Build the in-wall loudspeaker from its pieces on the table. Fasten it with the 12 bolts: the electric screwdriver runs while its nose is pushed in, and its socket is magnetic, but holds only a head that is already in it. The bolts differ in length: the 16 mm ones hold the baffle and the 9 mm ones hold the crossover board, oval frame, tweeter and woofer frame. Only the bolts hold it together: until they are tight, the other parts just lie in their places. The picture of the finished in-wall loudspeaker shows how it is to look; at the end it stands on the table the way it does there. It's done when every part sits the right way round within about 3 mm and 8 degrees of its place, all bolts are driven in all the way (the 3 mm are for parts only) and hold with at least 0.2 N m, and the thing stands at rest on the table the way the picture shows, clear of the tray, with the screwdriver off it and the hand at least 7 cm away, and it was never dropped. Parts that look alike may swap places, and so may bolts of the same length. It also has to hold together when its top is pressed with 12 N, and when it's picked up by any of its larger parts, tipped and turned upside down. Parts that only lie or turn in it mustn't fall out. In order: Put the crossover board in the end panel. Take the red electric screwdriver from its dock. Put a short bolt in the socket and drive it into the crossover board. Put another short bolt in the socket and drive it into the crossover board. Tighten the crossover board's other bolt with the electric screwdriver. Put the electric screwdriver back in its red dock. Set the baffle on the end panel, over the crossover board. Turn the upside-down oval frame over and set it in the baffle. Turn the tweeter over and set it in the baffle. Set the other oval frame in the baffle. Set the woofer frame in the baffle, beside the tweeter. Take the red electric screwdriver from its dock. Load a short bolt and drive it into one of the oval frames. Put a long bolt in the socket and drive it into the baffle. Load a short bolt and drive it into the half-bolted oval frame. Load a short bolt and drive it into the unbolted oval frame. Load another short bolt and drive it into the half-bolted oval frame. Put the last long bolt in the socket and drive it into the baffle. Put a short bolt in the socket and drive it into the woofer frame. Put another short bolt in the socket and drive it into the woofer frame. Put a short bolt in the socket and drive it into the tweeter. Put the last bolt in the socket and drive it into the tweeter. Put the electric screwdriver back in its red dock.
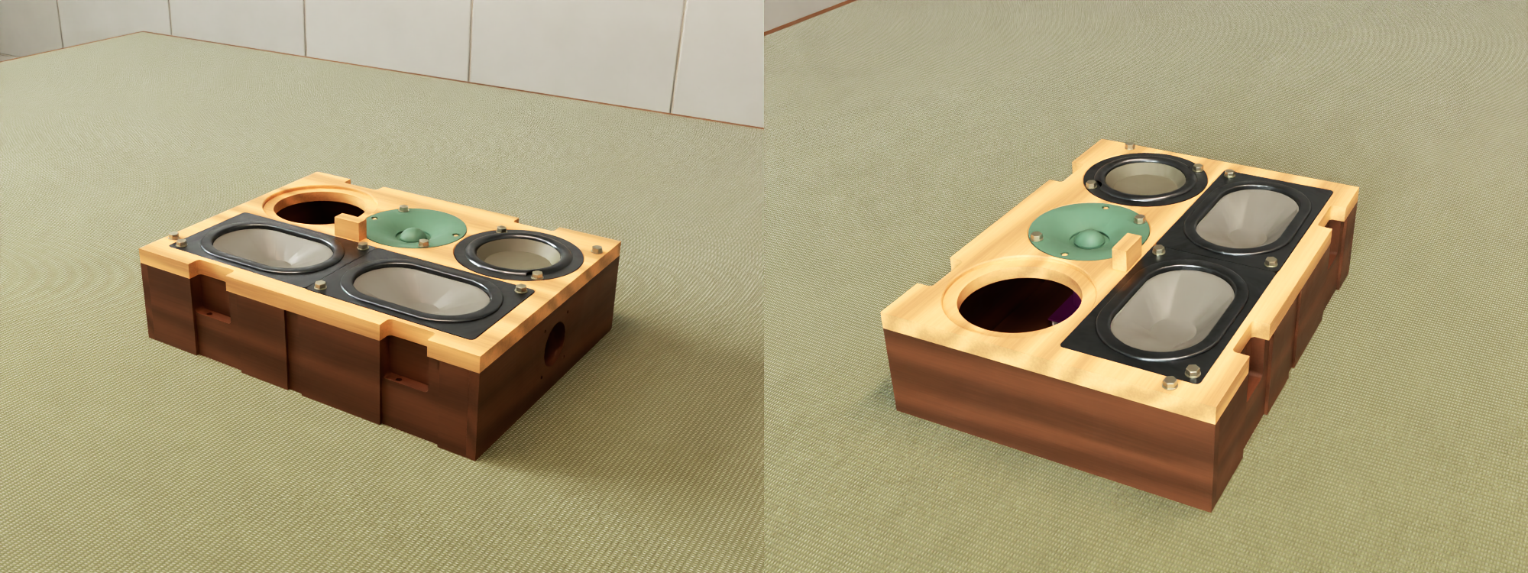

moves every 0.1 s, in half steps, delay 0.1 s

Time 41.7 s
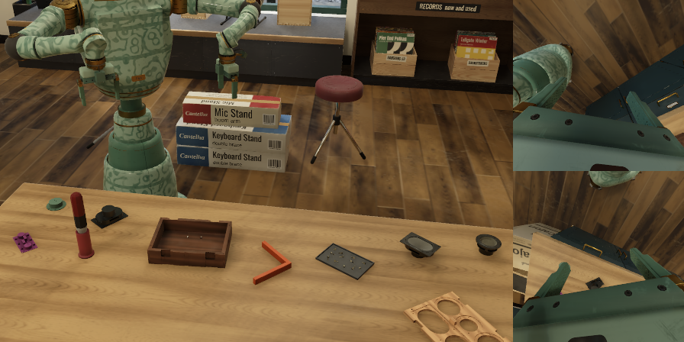C530 R364703719502600497588500548110e293657734 L474720784500600499550499413110e495654853

hold
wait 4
R501500498
R503502495496500498500
R505504489495498497500
R509508482491498495500e498502499
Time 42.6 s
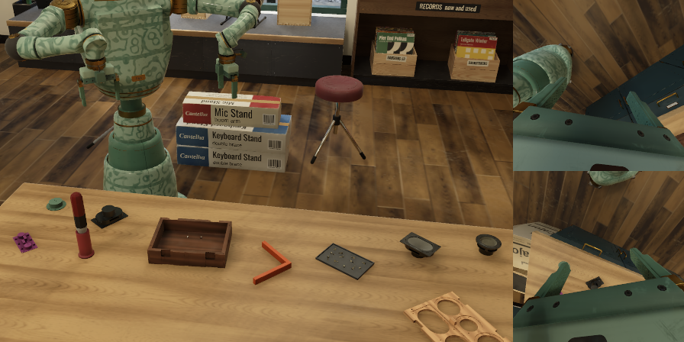C530 R365704718502600496588500548110e293657734 L474720784501600499550499413110e495654852

R513508475488496492500
R515510467485494490500e497502501
R518510460482492491500
R520510452479492489500e499502502
R523510447472488488500
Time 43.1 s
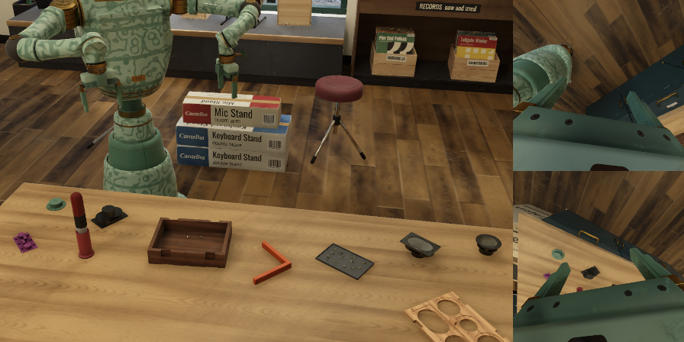C530 R369706710509598484585500553110e293658734 L474720784501600499550499413110e495654853

R525508439468484488500e496506503
R526506432463480488500e497506501
R529498425459476488500
R530492423454472490500e496510503
R531484422447468493500
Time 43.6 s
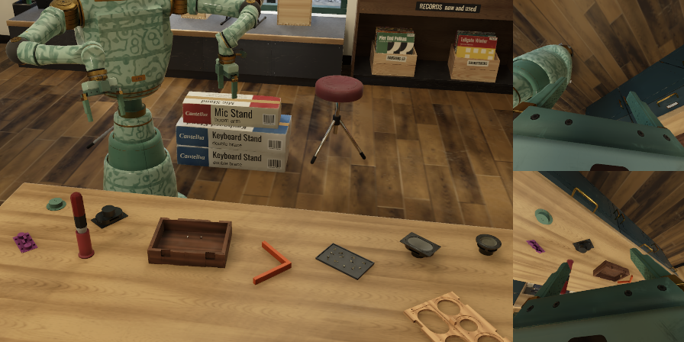C530 R376708692524588459575510565110e293660734 L474720784501600499550499413110e495654852

R533478423443462498500e496506503
R537472429438458502500
R540464435434452506500
R543462448429448511500
R542458461426444518500
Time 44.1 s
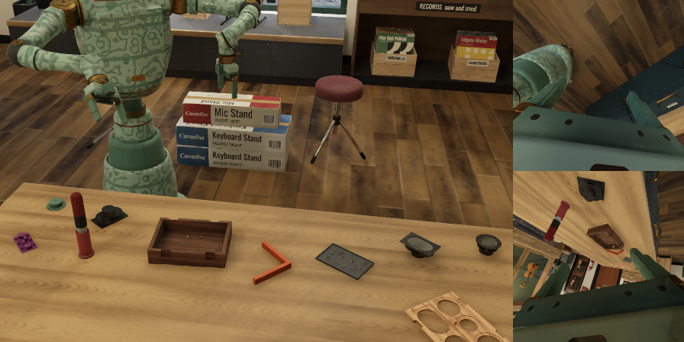C530 R385702673543559432548549573110e293663734 L474720784501600499550499413110e495654853

R547460479423442523500
R548464498420438529500
R551476515420436533500
R548482529419434535500
R546492542423434537500
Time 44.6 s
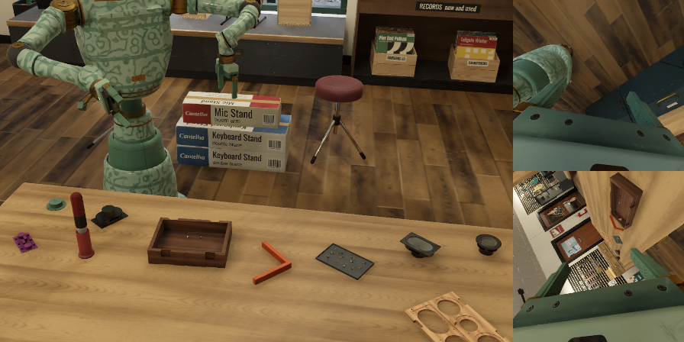C530 R398693671574524437492596526110e292666735 L474720784501600499550499413110e495654853

R538502549426434539500
R526514549432432541500
R511532548439432545500
R492550546443434549500e499486497
R475568541450438553500e499488497
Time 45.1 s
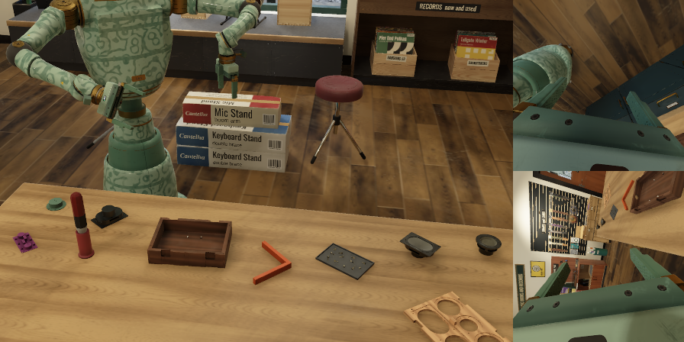C530 R404697682592527470463585462110e292664735 L474720784501600499550499413110e495654853

R454582533456442559500e499488497
R434586523464446562500e499486497
R416588511470452563500
R402582502474456563500e501484498
R391574493479462563500e501488498
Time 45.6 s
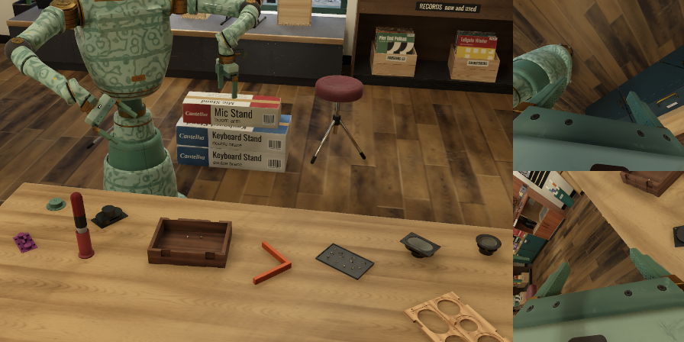C530 R389718687575566496459542419110e292661734 L474720784501600499550499413110e495654853

R386564486484468562500e501490498
R386552482488474559500
R388540481491478556500e504488497
R391526480494484551500
R398518484497488546500e501494498
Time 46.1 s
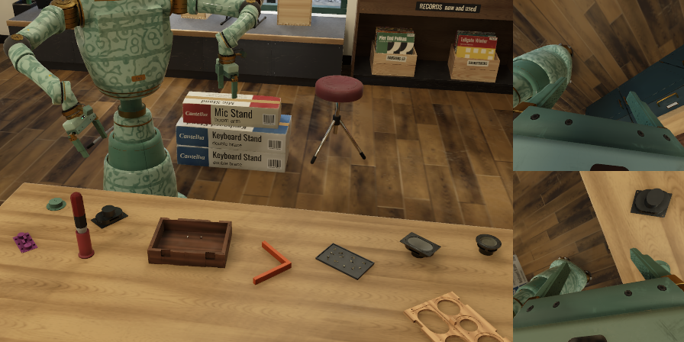C530 R360732683533594501468512406110e292658734 L474720784501600499550499413110e495654852

R409510485497492541500
R421506487500494536500e503496499
R437500488499496529500
R450498492500498522500
R462496494500498518500e503498499
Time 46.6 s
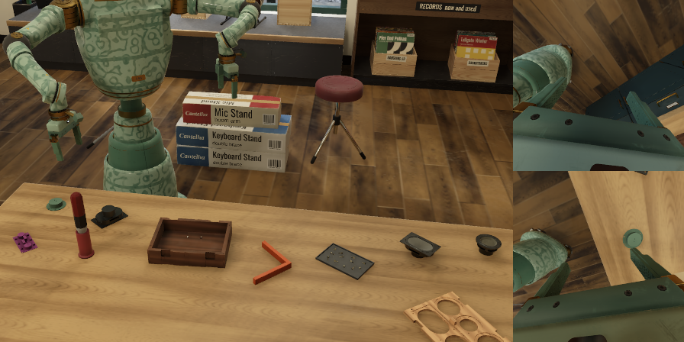C530 R339734680503600500472501404110e291656734 L474720784501600499550499413110e495654853

R479496496
R491500500500500504500
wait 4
R500498500
hold
hold
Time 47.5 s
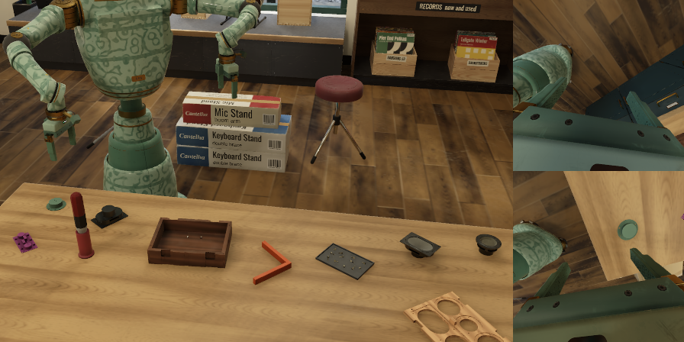C530 R335734679497600500473500404110e291656734 L474720784501600499550499413110e495654853

B501501499
B503502498
B504503497
B505504496
B507506495
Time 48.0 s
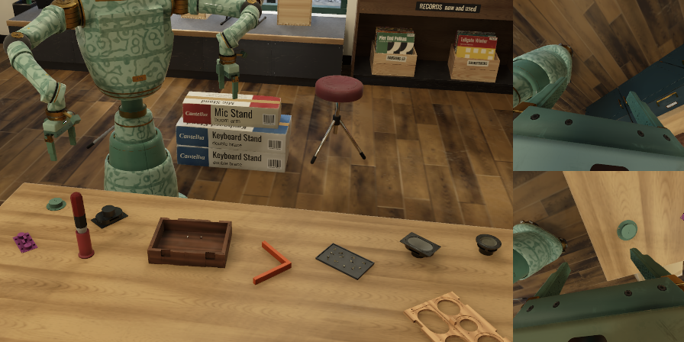C530 R336734679497600501472500404110e292656734 L475720783501600499549499413110e496654851

B508507494
L502500501 B509508493
B511509492
B513510491
B514511490
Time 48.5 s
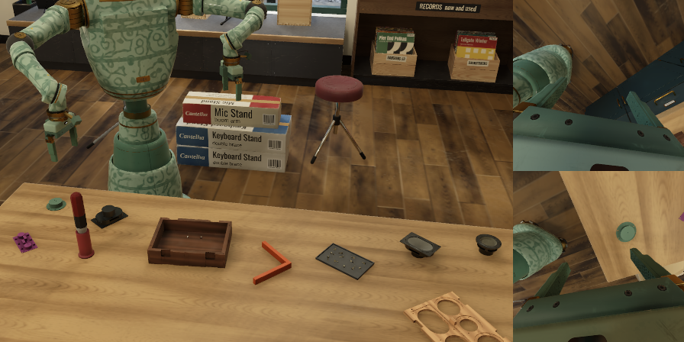C530 R337734677497600501469500405110e296656733 L480720777501600499547499412110e503654845

B515512489
B516513488
B517514487
B518516486
B520517485
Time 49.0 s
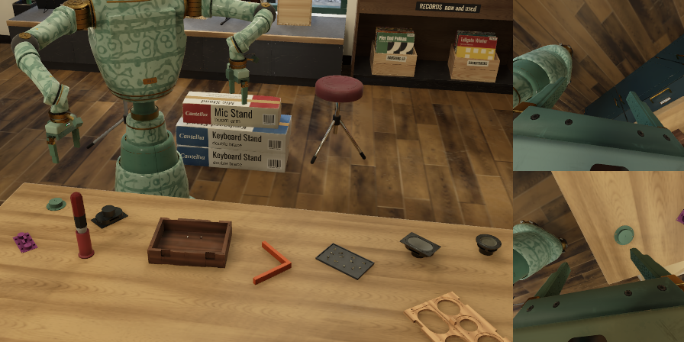C530 R340734674497600501465500406110e301656732 L487720767501600499543499410110e513654834

B521517484
B522517483
B523518483
B524519483
B525520482
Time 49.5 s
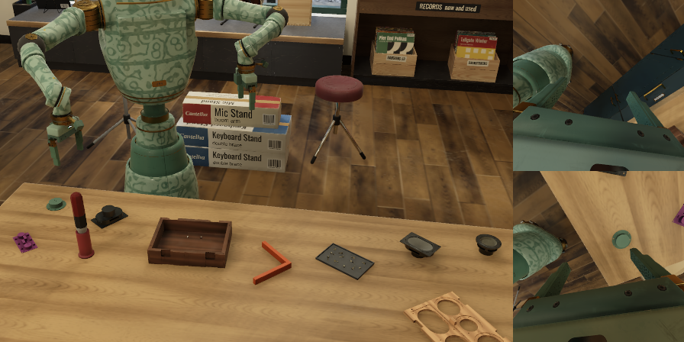C530 R343734669497600501460500408110e307656730 L495720754501600499538499407110e526654819

B526521481
B526522480
B527522480
B528522479
B528522479
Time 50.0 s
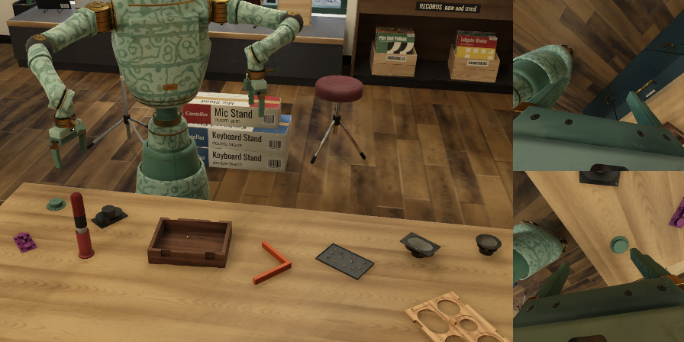C530 R346734665497600501454500411110e314656728 L504720740501600499531499405110e537654804

B528523479
B529524479
B530524478
B530524478
B530524477
